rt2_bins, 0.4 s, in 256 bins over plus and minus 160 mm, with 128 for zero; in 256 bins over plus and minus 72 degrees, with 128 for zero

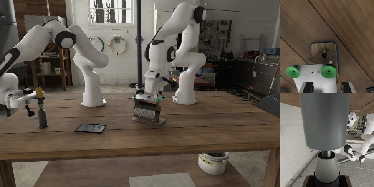R 442 -588 161, 27 96 -1, -96 27 1, 32. L 470 60 188, -9 6 -99, 76 -65 -10, 41. Camera 1491 -138 473, -96 9 -27, 9 100 1

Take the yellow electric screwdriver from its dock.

0 130 128 166 128 127 128 254 116 97 165 123 128 75 111
